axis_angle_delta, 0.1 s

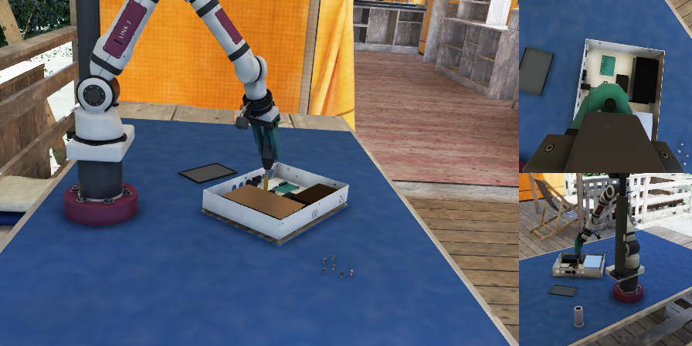R 401 90 142, 27 34 -90, 79 -61 0, 34. Camera 283 -1167 557, 7 93 -35, 100 -5 8

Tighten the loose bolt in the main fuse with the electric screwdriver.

position: 0.0 0.1 -0.3; rotation: -0.49 -0.57 -0.66 0.1; gripper: 0.0
